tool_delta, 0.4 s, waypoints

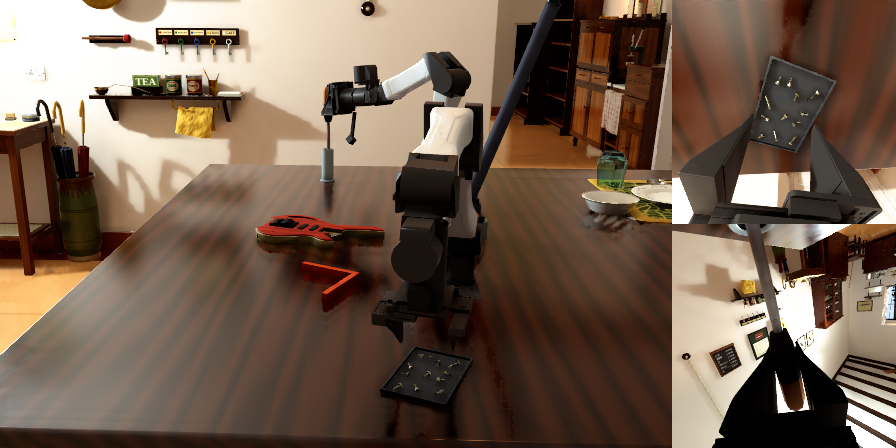R -26 276 2194, -70 12 70, -71 0 -71, 29. L 138 445 907, 1 100 1, 95 0 -30, 75. Camera 1262, 0 28 96, 100 -1 0

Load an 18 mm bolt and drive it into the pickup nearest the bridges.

R466500496500498500490 L500500500
